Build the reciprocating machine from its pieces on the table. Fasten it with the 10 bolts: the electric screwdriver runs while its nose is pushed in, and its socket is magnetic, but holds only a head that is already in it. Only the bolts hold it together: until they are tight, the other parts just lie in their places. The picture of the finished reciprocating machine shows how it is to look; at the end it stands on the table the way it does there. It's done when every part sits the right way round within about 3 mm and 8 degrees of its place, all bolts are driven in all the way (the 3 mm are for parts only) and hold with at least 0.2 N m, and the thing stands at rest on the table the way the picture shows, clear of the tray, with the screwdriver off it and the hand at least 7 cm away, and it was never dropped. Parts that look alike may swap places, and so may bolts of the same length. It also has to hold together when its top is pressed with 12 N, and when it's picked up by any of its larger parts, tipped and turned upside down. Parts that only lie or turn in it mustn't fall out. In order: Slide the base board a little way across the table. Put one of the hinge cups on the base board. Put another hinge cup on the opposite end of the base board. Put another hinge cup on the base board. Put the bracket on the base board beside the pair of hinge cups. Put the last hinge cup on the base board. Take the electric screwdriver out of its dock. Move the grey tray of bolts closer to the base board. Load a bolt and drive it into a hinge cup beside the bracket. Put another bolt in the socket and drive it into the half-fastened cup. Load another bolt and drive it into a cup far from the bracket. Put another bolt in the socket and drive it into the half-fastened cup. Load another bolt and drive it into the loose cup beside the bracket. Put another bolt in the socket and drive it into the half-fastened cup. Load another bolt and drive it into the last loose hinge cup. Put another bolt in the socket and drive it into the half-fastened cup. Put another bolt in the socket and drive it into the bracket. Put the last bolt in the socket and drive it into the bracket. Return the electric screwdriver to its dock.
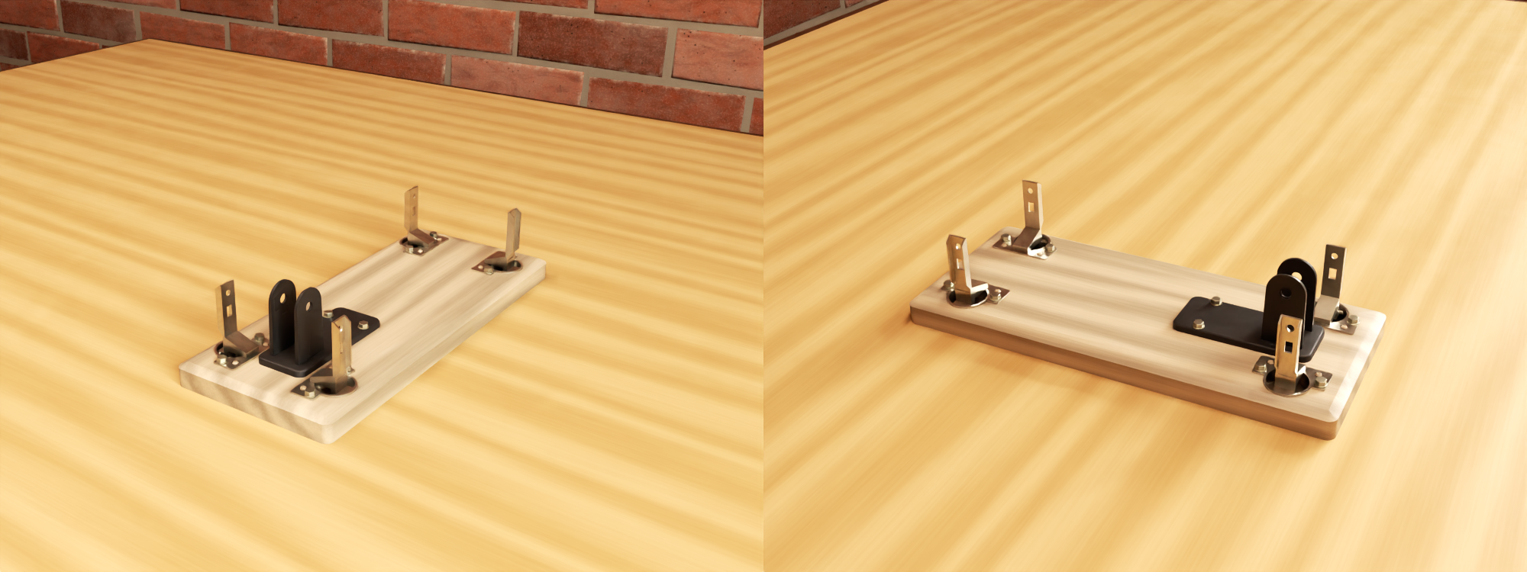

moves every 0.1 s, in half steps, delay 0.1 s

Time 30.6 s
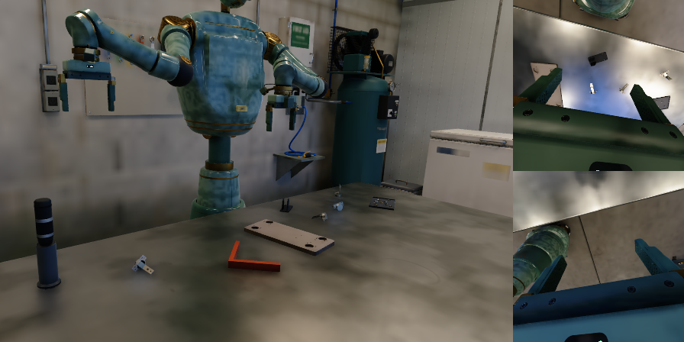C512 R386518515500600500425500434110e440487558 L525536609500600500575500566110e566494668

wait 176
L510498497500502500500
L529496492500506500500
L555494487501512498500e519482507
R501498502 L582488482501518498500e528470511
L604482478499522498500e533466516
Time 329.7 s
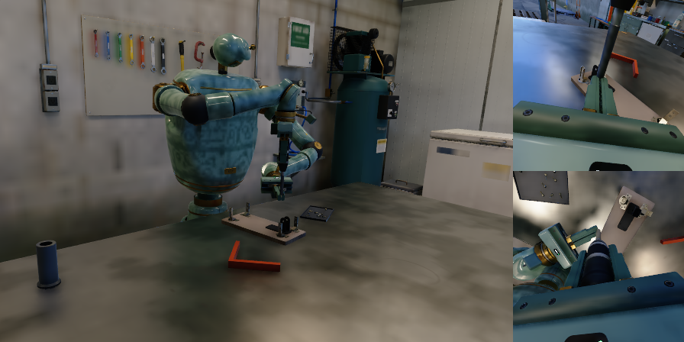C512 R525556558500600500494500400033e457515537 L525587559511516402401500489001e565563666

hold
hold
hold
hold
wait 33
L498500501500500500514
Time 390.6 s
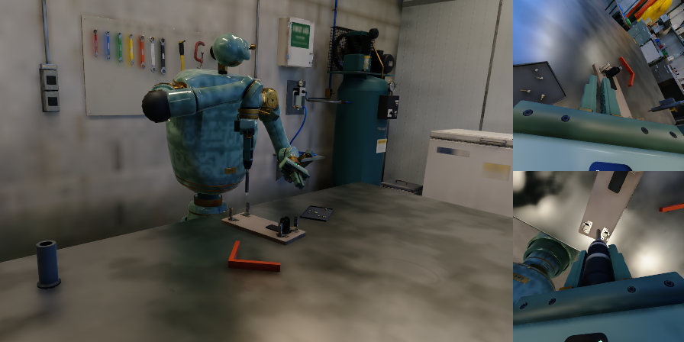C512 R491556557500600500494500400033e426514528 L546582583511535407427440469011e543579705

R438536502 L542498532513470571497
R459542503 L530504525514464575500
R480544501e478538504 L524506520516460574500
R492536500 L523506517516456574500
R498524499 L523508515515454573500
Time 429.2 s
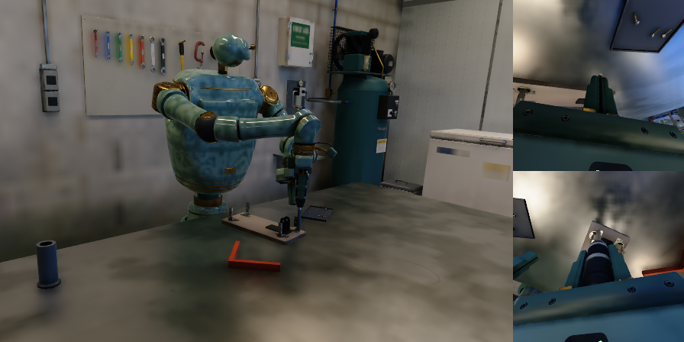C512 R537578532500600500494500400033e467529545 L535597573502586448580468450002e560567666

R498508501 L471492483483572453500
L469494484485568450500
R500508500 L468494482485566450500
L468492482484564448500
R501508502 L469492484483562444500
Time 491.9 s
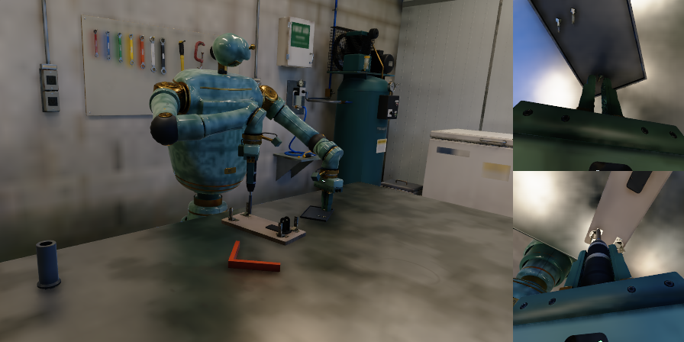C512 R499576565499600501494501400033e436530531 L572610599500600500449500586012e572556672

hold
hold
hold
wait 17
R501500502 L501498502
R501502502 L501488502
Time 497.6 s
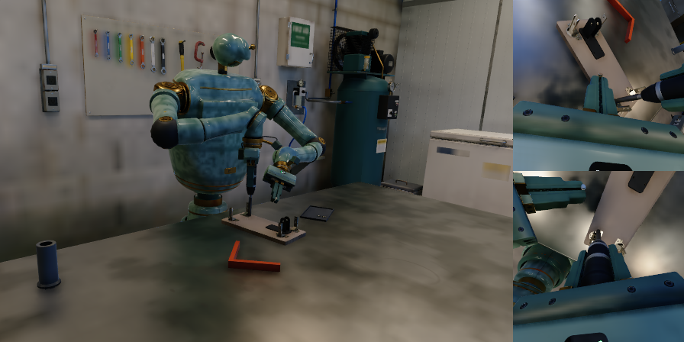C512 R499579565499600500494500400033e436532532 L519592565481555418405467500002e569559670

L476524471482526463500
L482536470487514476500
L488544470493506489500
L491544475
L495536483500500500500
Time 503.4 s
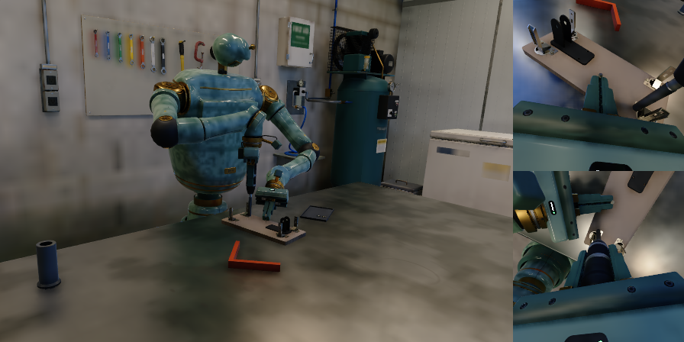C512 R499578565499600500494500400033e436532532 L513604554479546414403500524002e562564662

R500458500 L502506501
R500442500 L505500505
R506432498 L508486514
R514426498 L508470523
R528430495e527452501 L512460522496494501500
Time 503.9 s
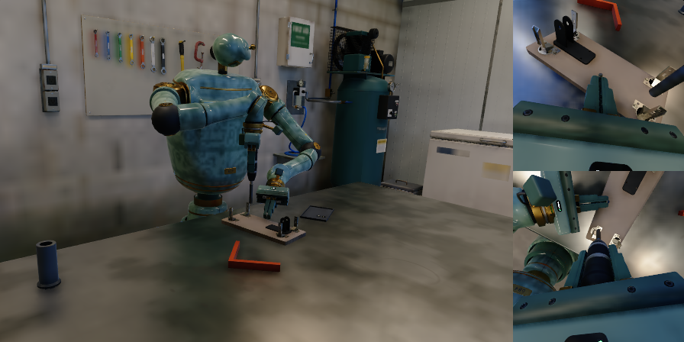C512 R500564564500600500494500400033e437522530 L514602556479547414403500524002e563563663

R542442489 L517458516490486501500
R560454484 L522458506480478501500
R574464482 L531462500471470501500
R574470482 L532468498468468502500e431566552
R566474484 L532472498469468502500
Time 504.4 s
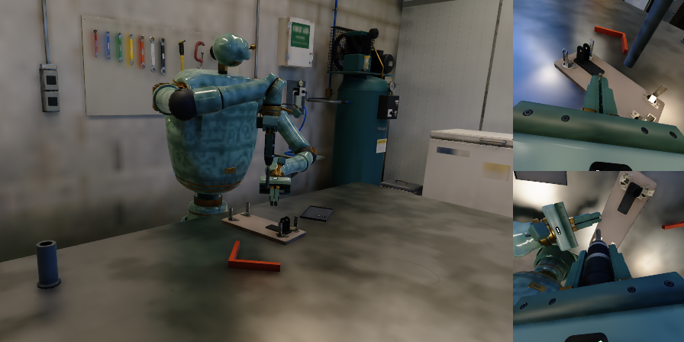C512 R515551561499600501494501400033e449511533 L520591559495532405400501506002e560569672

R549480489 L524480498475474500500
R529486492 L516486498482484501500
R514492496 L508492500490492501500
hold
hold
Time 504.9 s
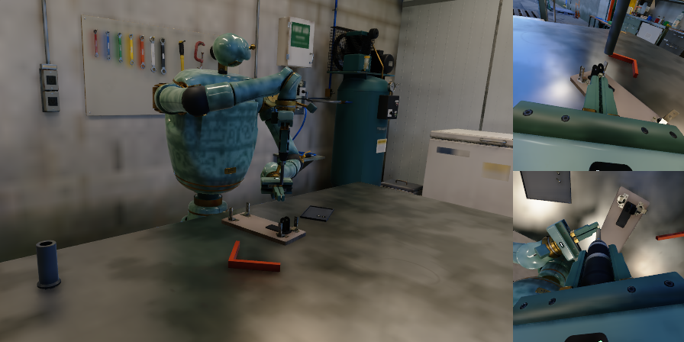C512 R525547558499600500494500400033e458508537 L525587558510516402401500489002e547579679

hold
hold
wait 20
R501500502
R501508502
R500518500e500522500
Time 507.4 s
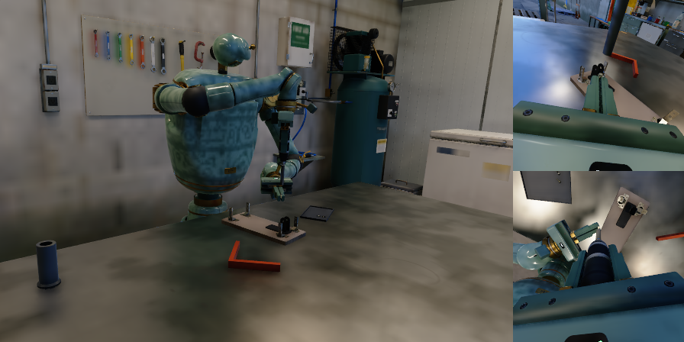C512 R525548558500600500494500400033e458509537 L525587558510516402401500489002e546579679

R498524501
R498524501
R500516500
R500510500
R500506500
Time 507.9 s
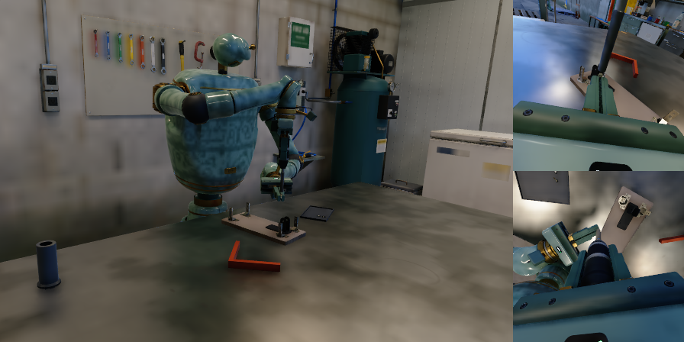C512 R525554558499600501494500400033e458514537 L525587558510516402401500489002e546579679

R500504500
R500506500
R501508502
R501510502
R498512501
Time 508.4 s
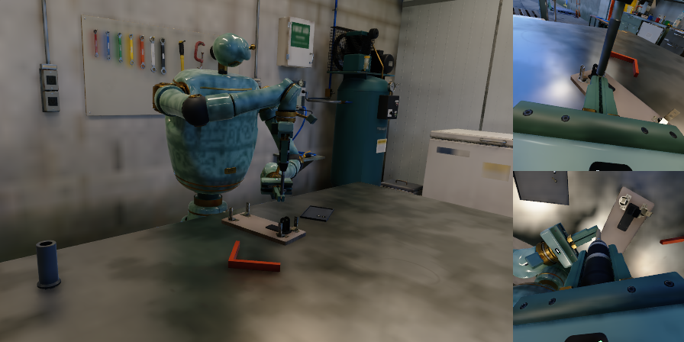C512 R525556558499600500494500400033e458516537 L525588558511517402401500489002e546579679

R498512501
R498510501
hold
R499504502
R496500501
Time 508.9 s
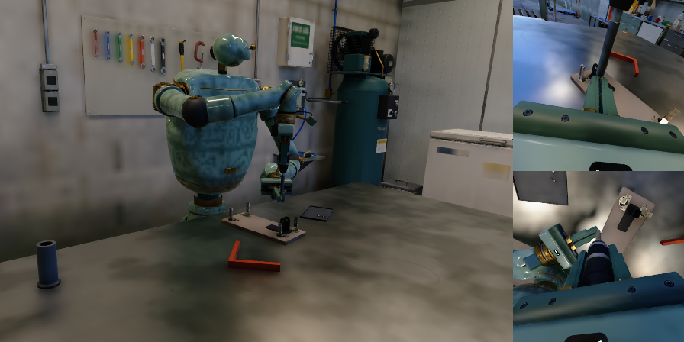C512 R525557558500600500494500400033e457516537 L525588558510517402401500489002e546579679

R496498501
R498496501
R501494502
hold
hold
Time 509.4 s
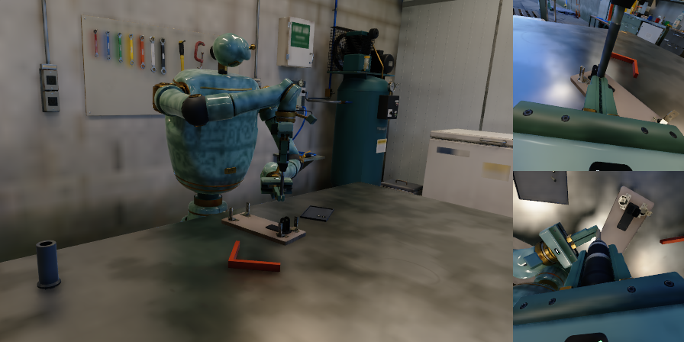C512 R525556558499600500494500400033e457515537 L525587558510516402401500489002e546579679

hold
hold
hold
R498498501
hold
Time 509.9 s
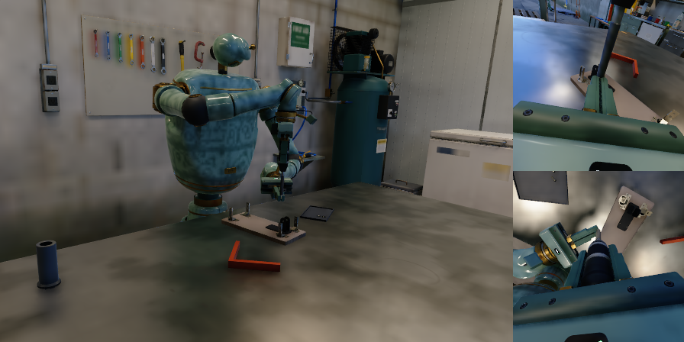C512 R525556558499600500494500400033e457515537 L525587558510516402401500489001e546579679

hold
hold
hold
hold
hold
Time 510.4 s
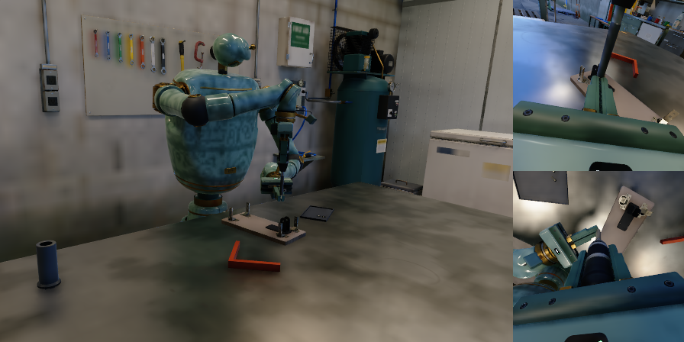C512 R525556558499600500494500400033e457516537 L525587558510516402401500489001e546579679

hold
hold
L500498500498500499500
L500498500496500499500
L500498500492500500500
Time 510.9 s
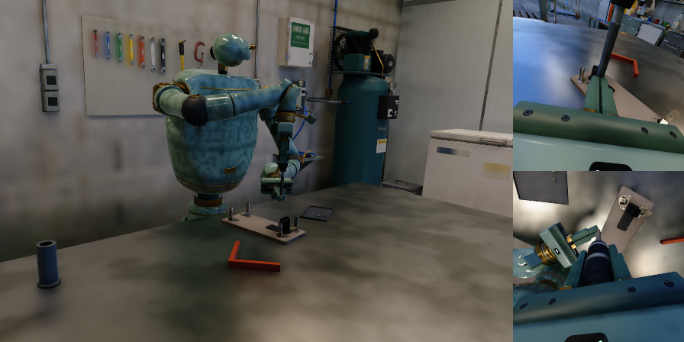C512 R525556558500600500494500400033e457516537 L525587558511515402401500489002e546579679

L500498500485498500500
L500498500483498498500
L499498498483500498500
R500500500 L499500498487500497500
R501506502 L498500501489500497500e465512507
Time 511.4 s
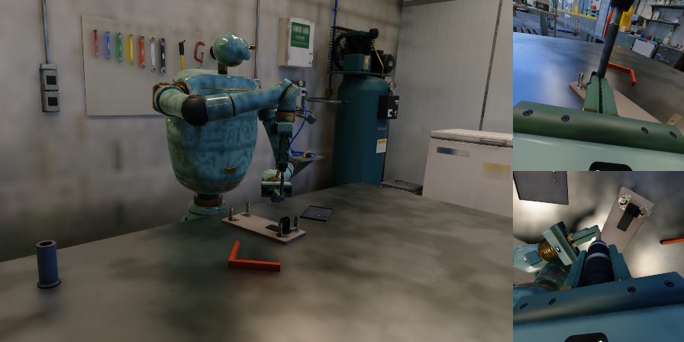C512 R525556558500600500494500400033e457516537 L525587557511501401401499489002e538583682

R499508502 L498500501
R499508502 L498496501496500499500
R498506501 L498494501
hold
hold
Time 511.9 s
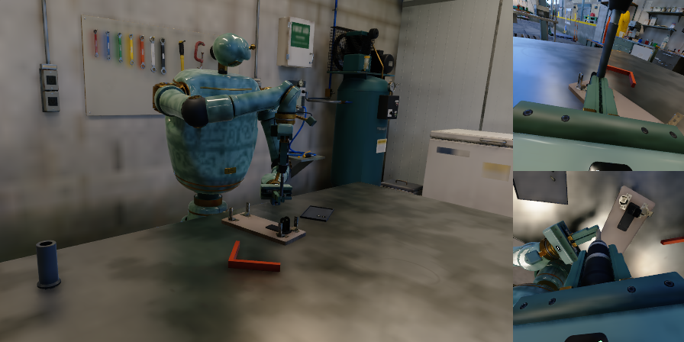C512 R525558558499600500494500400033e457516537 L525588557511497401401500489002e533585683

R500498500
R500494500
R501494502
R499494502
hold
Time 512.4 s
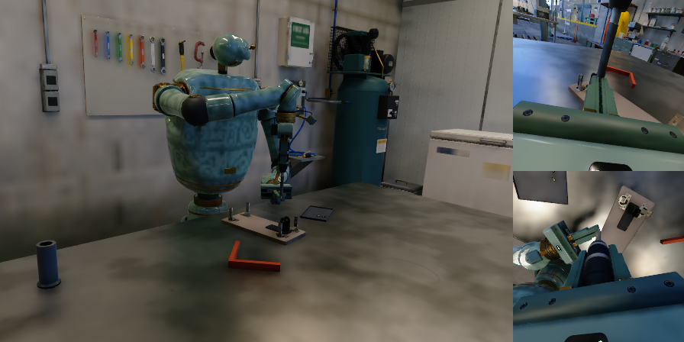C512 R525557558499600500494500400033e457516537 L525587557511497401401500489002e533585683

hold
R500498500
hold
hold
hold
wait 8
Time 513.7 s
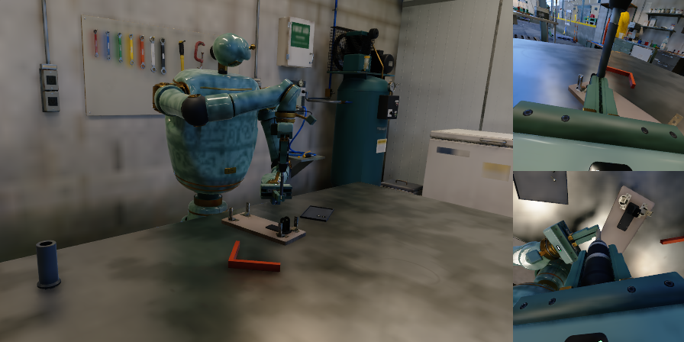C512 R525557558499600500494500400033e457516537 L525587557511497401401500489002e533585683

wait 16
L498500501500500500514
L498500501500500500510
hold
hold
R499496502
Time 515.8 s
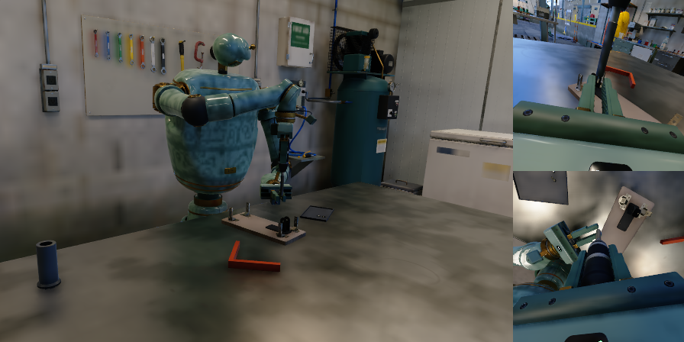C512 R525557558500600500494500400033e457516537 L525588557511497401401500489012e533585683

R499490502
R497482503 L501498504
R491476505 L501498510502500499500
R484476509e490490494 L501500518504500499500
R466484513 L506502523512500497500
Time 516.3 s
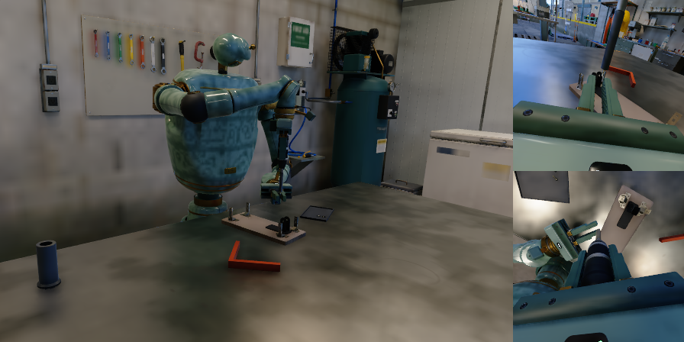C512 R523553558500600500494500400033e457513537 L525587559511498401401500489012e534584684

R447492518 L515504527521500492500
R431504527 L526508526534502489500
R420514534 L537512523546504486503
R416522535 L544516519556508483500
R419530530e446522485 L546516519561510481496
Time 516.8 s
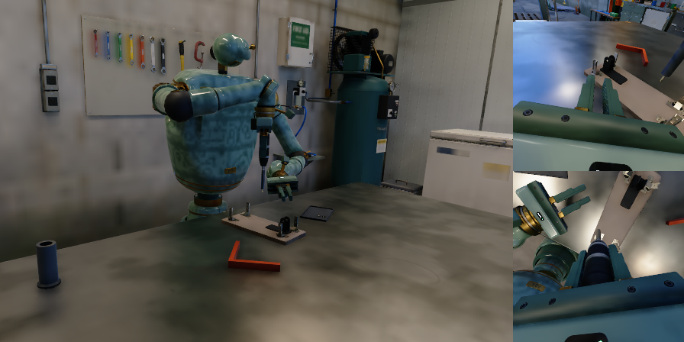C512 R506554565500600500494500400033e446512532 L532590565510526404401513493015e552576685

R432538524 L547512521564512483500
R449544518 L546510523562514485500
R468546513 L548512524562518485500
R483542507 L550514524563520487500
R494530502 L548510524562520492500
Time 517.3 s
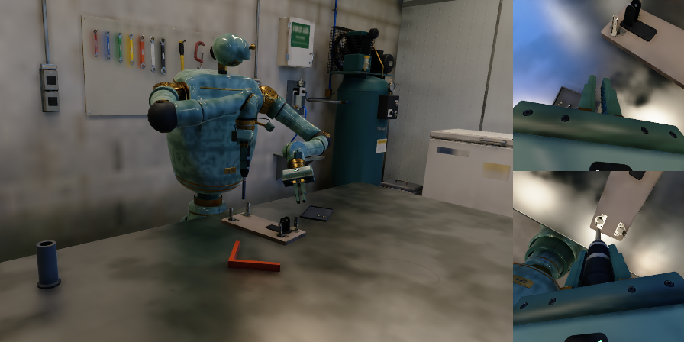C512 R492566570500600500494500400033e434520529 L545594572507573432405526518010e575553674

R498518501 L548506524562522494500
R498508501 L548504526561524494500
L547504527557524497500
L541508522552520501500
L533514516544518501500
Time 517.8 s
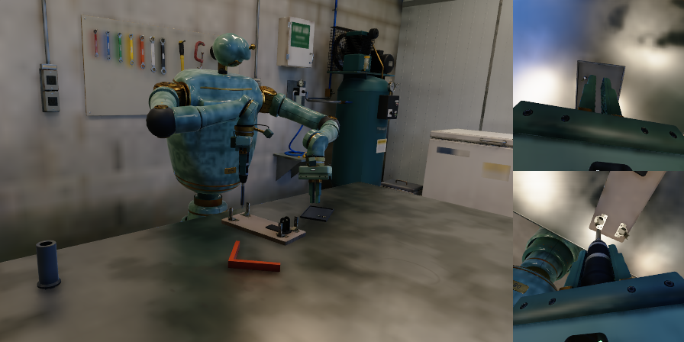C512 R492570570499600500494500400033e433524530 L558597579501598480414511550010e580535660

L524522512531514500500
L514524507516506500500
L505522505508502500500
L501518502
hold
